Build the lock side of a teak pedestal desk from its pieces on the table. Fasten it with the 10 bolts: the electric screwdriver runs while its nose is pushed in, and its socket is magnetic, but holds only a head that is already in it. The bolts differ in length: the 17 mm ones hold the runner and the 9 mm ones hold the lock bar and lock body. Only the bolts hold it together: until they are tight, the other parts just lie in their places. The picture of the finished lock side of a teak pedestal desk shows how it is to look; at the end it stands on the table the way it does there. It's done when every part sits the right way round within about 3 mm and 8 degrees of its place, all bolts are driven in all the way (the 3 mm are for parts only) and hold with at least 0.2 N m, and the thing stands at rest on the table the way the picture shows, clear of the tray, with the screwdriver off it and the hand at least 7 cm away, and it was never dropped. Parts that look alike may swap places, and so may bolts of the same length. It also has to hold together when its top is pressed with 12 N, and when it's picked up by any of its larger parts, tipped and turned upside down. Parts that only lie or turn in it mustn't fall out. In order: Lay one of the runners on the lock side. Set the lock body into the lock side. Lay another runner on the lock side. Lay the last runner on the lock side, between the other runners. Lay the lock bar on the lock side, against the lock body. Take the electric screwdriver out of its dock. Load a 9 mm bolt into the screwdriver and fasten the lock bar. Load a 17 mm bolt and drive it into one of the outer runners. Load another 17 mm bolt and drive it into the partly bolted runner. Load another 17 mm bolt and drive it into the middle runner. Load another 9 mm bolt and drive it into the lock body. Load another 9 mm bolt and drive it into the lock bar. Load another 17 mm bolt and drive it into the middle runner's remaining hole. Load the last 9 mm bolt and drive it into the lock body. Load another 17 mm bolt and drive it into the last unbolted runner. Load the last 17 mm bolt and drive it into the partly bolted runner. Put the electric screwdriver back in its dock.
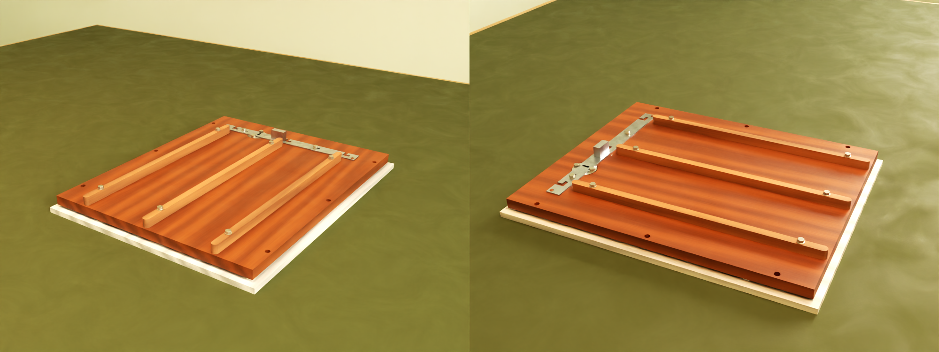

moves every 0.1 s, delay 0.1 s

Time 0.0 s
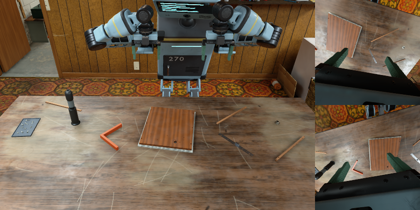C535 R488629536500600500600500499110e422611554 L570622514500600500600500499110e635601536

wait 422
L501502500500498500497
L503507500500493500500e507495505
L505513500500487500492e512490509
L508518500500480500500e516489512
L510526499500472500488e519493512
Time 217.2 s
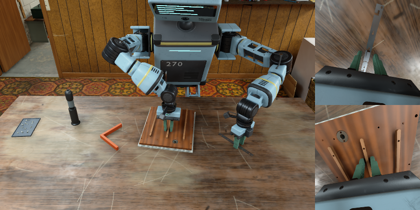C535 R515705485500600501401500516019e454608507 L599710462501600500578500563023e648627515

hold
hold
hold
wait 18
R500498500 L500498500
R500495500 L500494500
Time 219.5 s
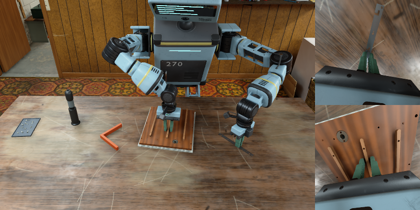C535 R515704485500600501401500516019e454608507 L599709462501600500578499563007e648627515

R500488500 L500486500500499500500
R500480500 L501479499
R499473500 L507476497500497500500
R500467500 L514476495500493500500
R501461500 L525481493500488500500
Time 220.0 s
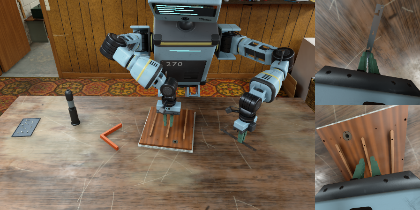C535 R515690485500600500401500516019e452601510 L603697461500600500572500569007e650622517

R500455500 L536488491500484500500
R500452499 L544493489500481500500e514496511
R500454499e496477512 L548496488500479500500
R499456500 L550497487500478500500
R500456501 L551497488500477500500
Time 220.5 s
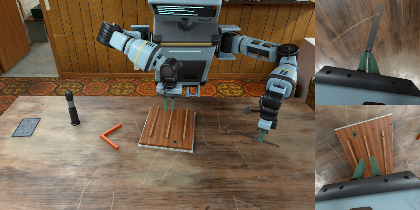C535 R515667485500600500401500516019e448589516 L625694455500600500545500589007e658621522

R500460501 L546498489500479499500
R500464500 L540498489500482499500
R500473500e498495503 L530498491500487500500
R501484500 L520499494500491500500
R501493500e499503498 L510500496500495499500
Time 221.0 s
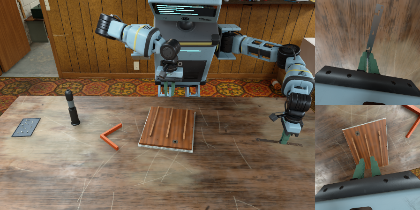C535 R515650485500600500401500516019e447584519 L645694450500600501515499599007e659622524

R500498500
L501499500
hold
hold
hold
B500499500
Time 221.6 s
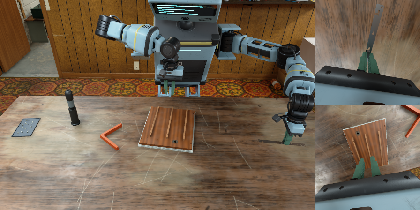C535 R515650485500600501401500516019e447585519 L646693450501600501515499599007e659622524

B499496500
B499493500
B499491500
B499489500
B498486500
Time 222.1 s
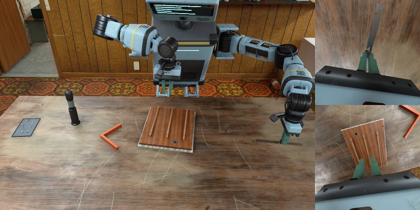C535 R511650486500600501401500516019e443585519 L642693450501600501515499599007e655622524

B498483500
B498481500
B497479500
B497477500
B497474500
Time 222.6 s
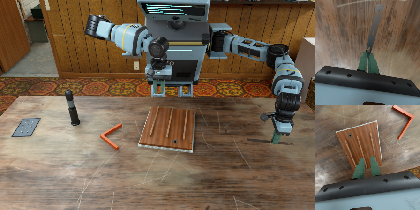C535 R501650487500600501401500516019e432585521 L631694452501600501515499599007e644622526

B497472501
B497471501
B496469500
B496467500
B496466500
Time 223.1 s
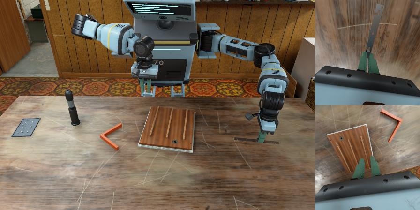C535 R482650490500600501401500516019e415585523 L613693455501600501515499599007e628622528

B496465500
B496463500
B495462500
B495462500
B495462500
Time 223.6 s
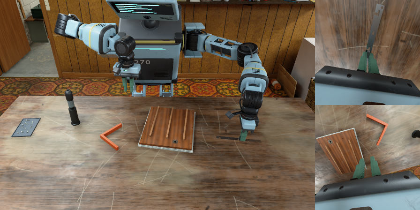C535 R462650492500600501401500516019e395585525 L592693457501600501515499599007e607622531

B496461501
B496460501
B495460500
B495460500
B495460500
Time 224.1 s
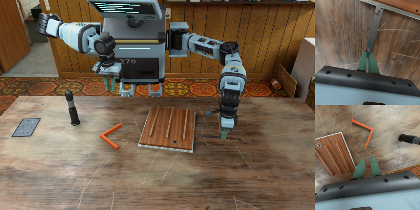C535 R442650495500600501401500516019e374585528 L573693460501600501515499599007e586622533

B495461500
B496462500
B496463500
B496464500
B495465501
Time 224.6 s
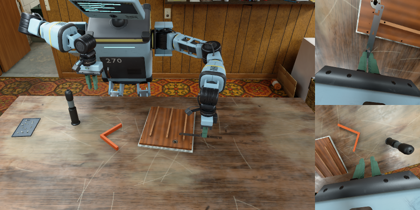C535 R422650497500600501401500516019e353585531 L552693462501600501515499599007e565622536

B496466501
L500500500 B496467500
B496469500
B496471500
B497473500
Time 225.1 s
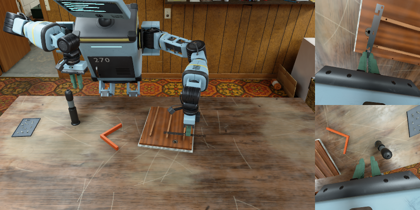C535 R403650500500600501401500516019e335585533 L533693465501600501515499599007e547622539

B497475500
B497476500
B498478500
B498481500
B498484500
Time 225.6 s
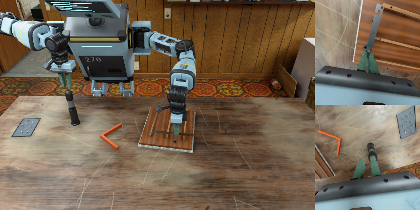C535 R390650501500600501401500516019e323585534 L521693466501600501515499599007e535622540

B498486500
B499489500
B499491500
B499494500
B500496500
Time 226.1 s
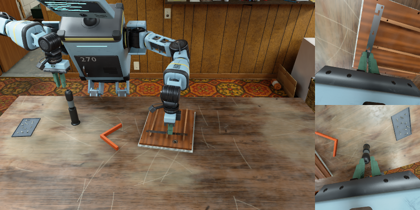C535 R386650502500600501401500516019e317585535 L516693467501600501515499599007e529622541

hold
hold
hold
hold
hold
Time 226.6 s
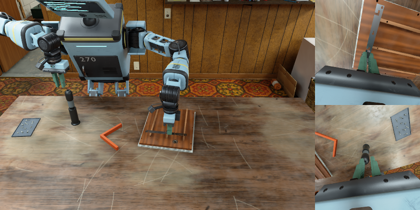C535 R385650502500600501401500516019e317585535 L516694467501600501515499599007e529622541

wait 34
L500501500
L500504499
L500509498
L500514498499501499500
L501517498
